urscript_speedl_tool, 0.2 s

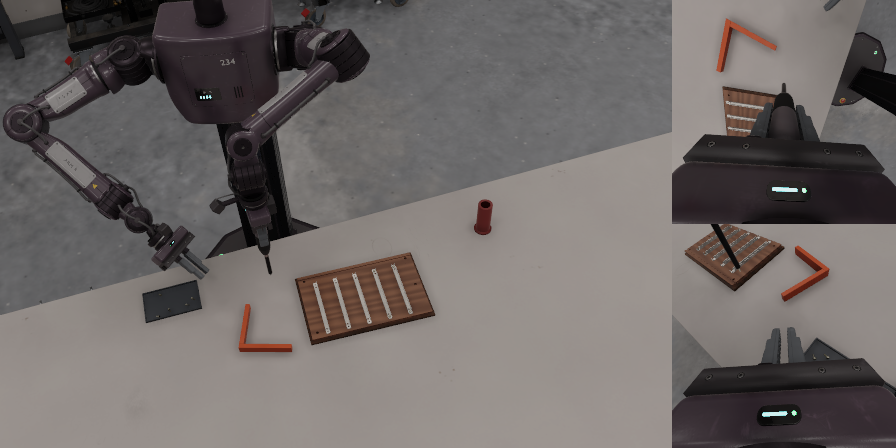R -452 1485 1174, 70 61 -38, -52 8 -85, 9. L -273 1336 1161, 0 100 0, -31 0 95, 32. Base. Camera 2324, -5 75 66, 100 7 0

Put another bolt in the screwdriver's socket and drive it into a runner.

speedl(in_tool([-0.098, 0.086, -0.081, -0.14, -1.05, 0.26]), a=5) # right
rq_move(199) # right
speedl(in_tool([-0.216, -0.046, 0.038, 0.01, 0.00, -1.30]), a=5) # left
rq_move(255) # left
set_base([0.000, 0.000, 0.00])
